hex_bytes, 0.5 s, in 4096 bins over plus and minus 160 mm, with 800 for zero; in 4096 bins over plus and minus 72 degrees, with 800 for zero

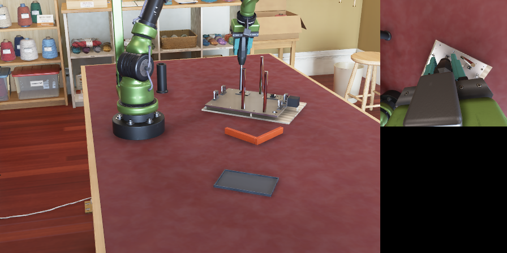R 185 427 1831, -6 93 37, 99 1 14, 37. Camera 617, 0 37 93, 100 1 0

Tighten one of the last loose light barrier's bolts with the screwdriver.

6B6A4961E7E1798866C85
